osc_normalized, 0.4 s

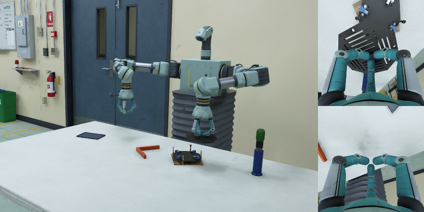R 443 -300 150, 0 1 -100, -87 -50 0, 10, tips 0 -13 133, 11 7 133, -11 6 133. L 541 260 138, 0 0 -100, -66 -75 0, 8, tips 0 14 132, 9 -5 131, -10 -5 132. Base. Camera 1805 904 538, -80 -57 -18, -58 81 3

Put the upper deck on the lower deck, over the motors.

[0.000, -0.002, -0.001, 0.000, 0.000, 0.000, 0.86, 0.000, 0.000, 0.000, 0.000, 0.000, 0.000, 0.000, 0.000, 0.000, -0.044, -0.345, -0.246, -0.002, -0.009, -0.175, 1.00, 0.000, 0.000, 0.000, 0.000, 0.000, 0.000, 0.000, 0.000, 0.000, 0.000, 0.000, 0.000]
